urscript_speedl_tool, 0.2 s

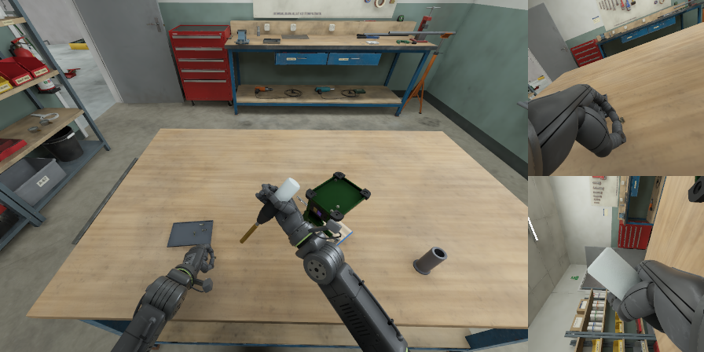R 1 358 327, -79 -56 23, 5 31 95, 0, tips 15 42 99, 17 45 104, 4 37 100, -10 41 102, -24 63 92. L -157 629 285, 36 89 28, 20 23 -95, 0, tips 15 -34 90, 16 -46 91, 6 -38 54, -9 -36 48, -18 -35 43. Base. Camera 670, 0 69 72, 100 0 0

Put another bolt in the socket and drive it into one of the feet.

speedl(in_tool([-0.078, -0.005, 0.043, 0.25, 0.24, -0.15]), a=5) # right
rq_move(255) # right
set_thumb([0.000, 0.000, 0.000]) # right
set_index([0.000, 0.000, 0.000]) # right
set_middle([0.000, 0.000, 0.000]) # right
set_ring([0.000, 0.004, 0.005]) # right
set_little([0.000, 0.000, 0.000]) # right
speedl(in_tool([0.003, 0.002, -0.023, 0.07, 0.41, 0.27]), a=5) # left
rq_move(255) # left
set_thumb([0.000, 0.000, 0.000]) # left
set_index([0.000, 0.000, 0.000]) # left
set_middle([0.000, 0.000, 0.000]) # left
set_ring([0.000, 0.000, 0.000]) # left
set_little([0.000, 0.000, 0.000]) # left
set_base([0.000, 0.000, 0.00])
